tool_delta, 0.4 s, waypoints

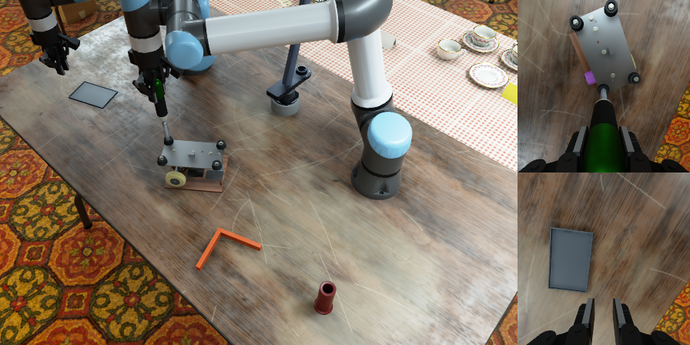R -631 909 1166, 1 100 0, -26 0 -97, 19. L -274 802 923, -2 100 0, -46 0 -89, 31. Camera 1859, 0 78 63, 100 0 0

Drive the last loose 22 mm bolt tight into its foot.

R500500500 L500500496500500500470
